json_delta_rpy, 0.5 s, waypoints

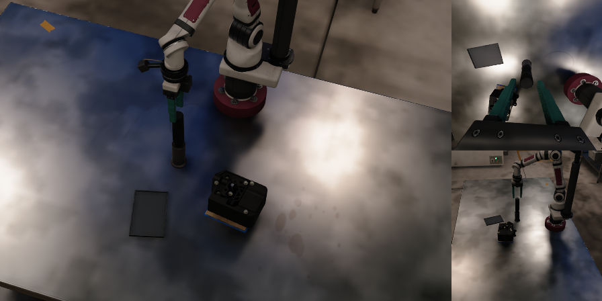R 302 -108 232, 0 2 -100, -100 0 0, 46. Camera 1371 277 1568, -59 -13 -80, -29 96 5

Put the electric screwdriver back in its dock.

{"done": true}
